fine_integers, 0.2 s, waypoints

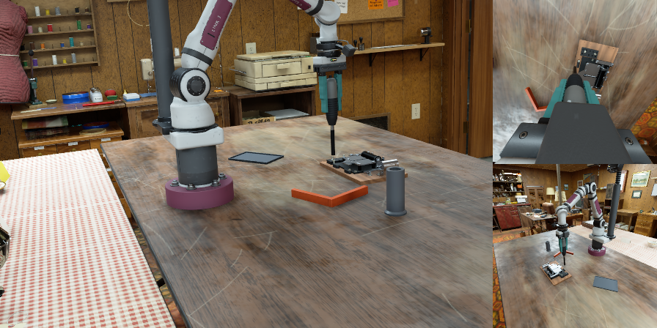R 395 47 183, 0 -2 -100, 99 12 0, 32. Camera -315 -1402 450, 29 92 -25, 95 -32 -7
39513,4726,18345,20772,23377,-221,3219

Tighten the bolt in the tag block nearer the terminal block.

39320,5688,17345,20851,23360,-180,33
